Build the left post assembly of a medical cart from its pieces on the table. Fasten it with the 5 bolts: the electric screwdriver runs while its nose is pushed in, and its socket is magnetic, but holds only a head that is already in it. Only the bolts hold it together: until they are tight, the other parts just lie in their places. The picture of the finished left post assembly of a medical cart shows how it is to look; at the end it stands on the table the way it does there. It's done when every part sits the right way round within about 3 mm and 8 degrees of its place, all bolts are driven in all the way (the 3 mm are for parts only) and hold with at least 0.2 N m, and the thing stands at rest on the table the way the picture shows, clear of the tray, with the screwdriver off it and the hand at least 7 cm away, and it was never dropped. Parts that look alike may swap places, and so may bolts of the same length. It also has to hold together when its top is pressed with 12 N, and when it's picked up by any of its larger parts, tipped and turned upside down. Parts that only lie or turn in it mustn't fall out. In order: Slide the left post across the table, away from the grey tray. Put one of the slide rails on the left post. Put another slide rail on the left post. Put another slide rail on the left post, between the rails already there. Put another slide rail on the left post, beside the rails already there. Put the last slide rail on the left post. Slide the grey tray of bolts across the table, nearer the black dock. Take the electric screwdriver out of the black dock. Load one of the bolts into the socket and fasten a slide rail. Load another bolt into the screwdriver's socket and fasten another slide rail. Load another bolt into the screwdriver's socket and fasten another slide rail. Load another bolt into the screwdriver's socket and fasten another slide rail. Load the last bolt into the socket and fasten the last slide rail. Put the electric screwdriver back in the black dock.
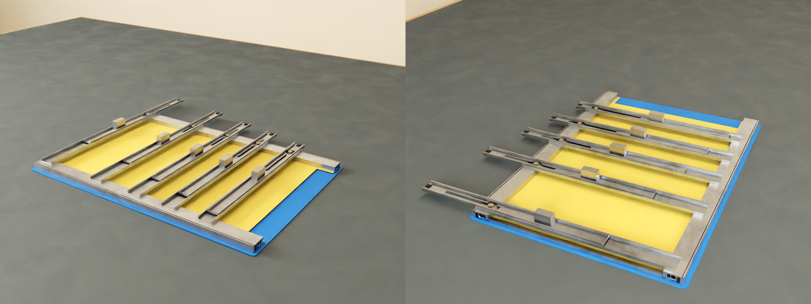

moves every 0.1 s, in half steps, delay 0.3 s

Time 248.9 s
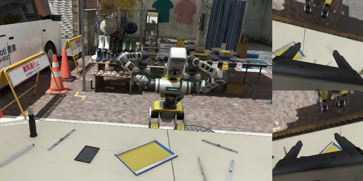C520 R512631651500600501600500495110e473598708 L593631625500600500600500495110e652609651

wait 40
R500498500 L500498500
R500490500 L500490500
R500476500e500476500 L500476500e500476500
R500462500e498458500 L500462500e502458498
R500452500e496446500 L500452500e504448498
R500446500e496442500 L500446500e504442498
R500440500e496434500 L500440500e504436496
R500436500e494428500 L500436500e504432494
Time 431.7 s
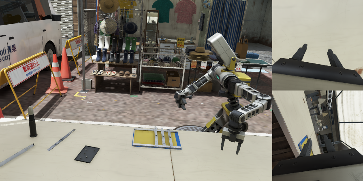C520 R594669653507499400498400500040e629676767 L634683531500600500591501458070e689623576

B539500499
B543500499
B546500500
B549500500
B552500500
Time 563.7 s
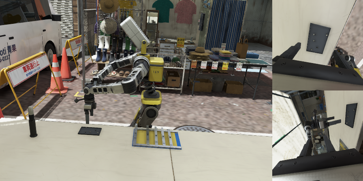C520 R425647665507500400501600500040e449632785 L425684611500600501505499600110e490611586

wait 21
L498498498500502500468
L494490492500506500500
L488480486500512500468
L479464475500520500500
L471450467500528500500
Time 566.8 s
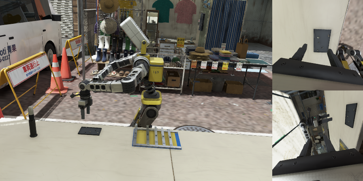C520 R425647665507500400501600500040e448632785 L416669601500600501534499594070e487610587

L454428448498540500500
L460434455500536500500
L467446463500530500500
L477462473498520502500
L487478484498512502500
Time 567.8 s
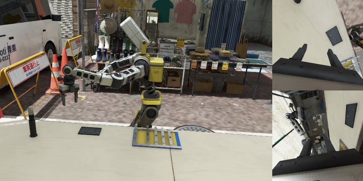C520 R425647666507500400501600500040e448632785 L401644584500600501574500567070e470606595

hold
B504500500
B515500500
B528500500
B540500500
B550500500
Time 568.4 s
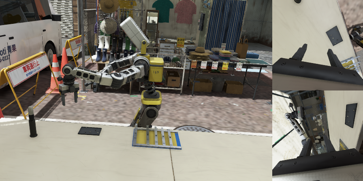C520 R424647666507500400501600500040e446632785 L400643584500600500574500567070e467606595

B558500500
B562500500
B562500501
B560500501
B556500500
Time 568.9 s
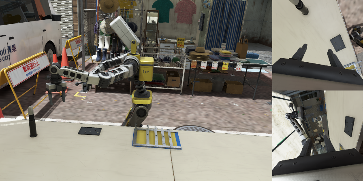C520 R398647667507500400501600500040e418632787 L374644585500600500574500567070e440606596

B548500500
B538500500
B526500500
B513500500
hold
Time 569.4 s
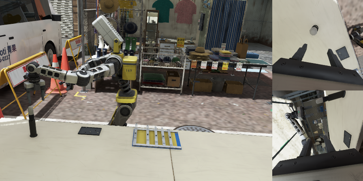C520 R368647668507500400501600500040e390631788 L344644586500600500574500567070e411606598

hold
hold
hold
hold
hold
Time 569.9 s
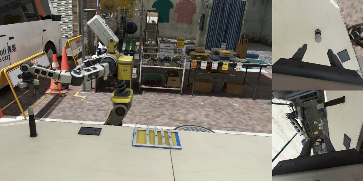C520 R363647669507500400501600500040e387631788 L339643586500600500574500567070e408606598

hold
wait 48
L498504502500496500492
L496510504500490500500
L494520506500482500500
L490530510500474500500
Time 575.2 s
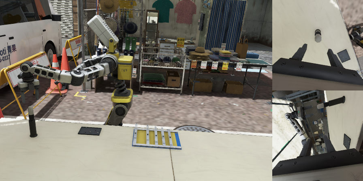C520 R363647669507500400501600500040e386632788 L339644587500600500573500568070e408606598

L488540512500470500500
L490548512500470500500
L492552508500474500500
L492552504500484500500
L496552502
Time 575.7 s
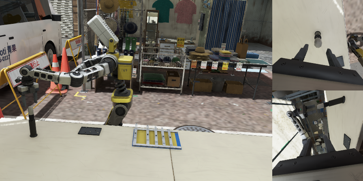C520 R363647669507500400501600500040e386632788 L336654589500600500553500585062e407609599

L500550502
L502546500
L500540500
L498530500
L498520500
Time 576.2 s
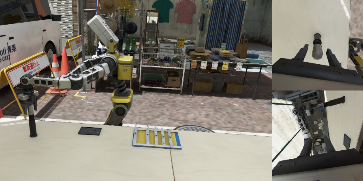C520 R363647669507500400501600500040e386632788 L336667590500600500549500587062e407614600

L500512500
hold
hold
L500498500500498500460
L500498500500498500460
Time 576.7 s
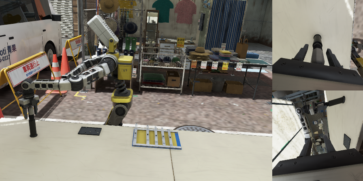C520 R363647669507500400501600500040e386632788 L335672590500600500549500587062e407616600

L500500500500500500460
L500500500500500500470
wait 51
R500500502500500500520 L500498500
R500504512504500504500 L500492500
R501508526508498512532 L498480500
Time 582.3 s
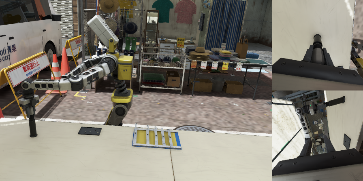C520 R363647669507500400501600500040e386632788 L335672590500600500549500587030e407616600

R502512548511496520500 L498462500
R502516566515494529520 L500446502
R501522584521492535500 L502432502
R501524594525492541510 L502422502
R503524600527490543500 L502418502
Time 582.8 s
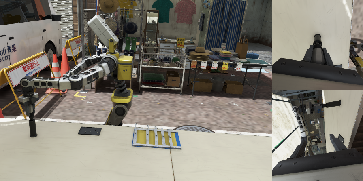C520 R363650678509510401486599508100e387626797 L335665590500600500549500587030e406613600

R504524602527488543500 L504418502500502500500
R504524606527488541500 L504428508500506500500
R502526608527484541500 L503440516500512500500
R500526604527480539500e532450547 L505460534500522500500
R498524602527478537500 L510478554500530500500
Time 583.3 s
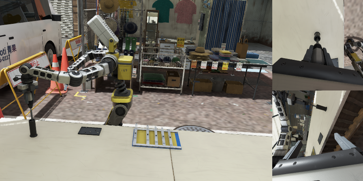C520 R364656706508536407449581527110e393611815 L336644591500600500550500586030e405606600

R500522604527476537500 L516498571500542500500
R500522608527476537500 L519514581500550500500
R500522606527474535500e539470533 L517528587502554500500
R500524602527472535500 L515534591502554498500
R502526602527470533500 L517536593500554498500
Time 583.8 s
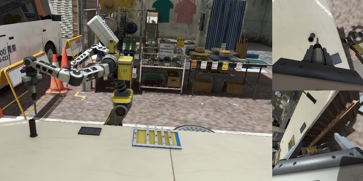C520 R364663737508562422416546529110e404601828 L340641608500600500579501562030e407607598

R504528604527468529500 L517534595500556500500
R502526606529466527500 L519528595502556500500
R500524606529464525500e527488517 L519524595502554500500
R500524606529464523500 L519514595500554500500
R498526606527464523500 L519504595500556500500
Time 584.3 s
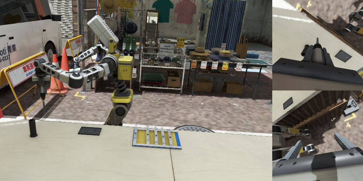C520 R365669763507580440402517511110e414597835 L343649631500600500598500519030e406611600

R500524608527462521500e533512517 L519500595500556498500
R502520610527462519500 L519496595500554498500
R502518608529462515500 L521494595502554500500e461492535
R502518606530460513500 L521494595502554500500e461480537
R498518602528458511500 L519492593500554500500
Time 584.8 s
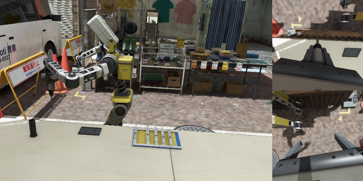C520 R365675792505593464403497478110e423598840 L349651657501600500594499467030e397614607

R495518600528460509500 L517488595500556500500e456478553
R495514592526464509500e514508506 L517486597500556500500
R497508578522470509500 L519482597502554500500e458478563
R500506556516478505500 L521478595502554500500e462464565
R497500534512486504500e506502502 L517472593500554500500
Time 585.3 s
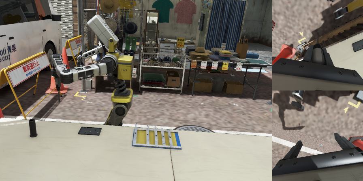C520 R364680819503599491418497443110e427598842 L353649683500600500565500424030e385609621

R499502516506494502500 L515472591500554500500e467474577
Re504506500 L513472591500554500500e473464575
R500498500500500500500 L511470580502548500500e482454567
L512478564500538500500
L510480544502528500500
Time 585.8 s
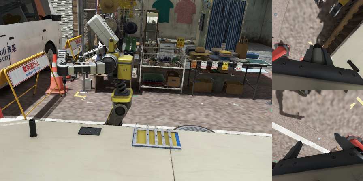C520 R364681828501600499425500433110e429599843 L358642709501600500519500402030e376600640

L509488526502518500500
L504492512500508500500
hold
hold
hold
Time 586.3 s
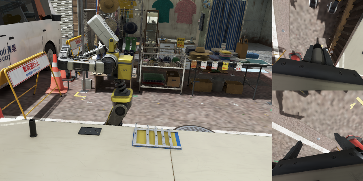C520 R364681828501600499425500433110e429599843 L360638720501600500495500400030e374596650

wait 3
R498500498 B497500503
R492500494500498500500 L500500494 B489500511
R485500483500496500500 L501498482500496502500 B479500521
R477498473500492500500 L503496472502492502500 B469499530
R473496469500492500500 L503496470502492500500 B460498539
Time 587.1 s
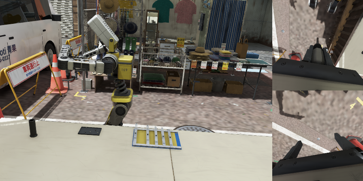C520 R363681826501600499427500432110e428599842 L362639718501600500497500400030e377596649

R473498469500492502500 L503498470500492500500 B452498547
R477500467500492502500 L505496472498492500500 B446498554
R481498469500494500500 L507496472500494500500 B440497559
R485498473500494500500 L507498478500494500500 B436496563
R489500480 L507498484 B434496565
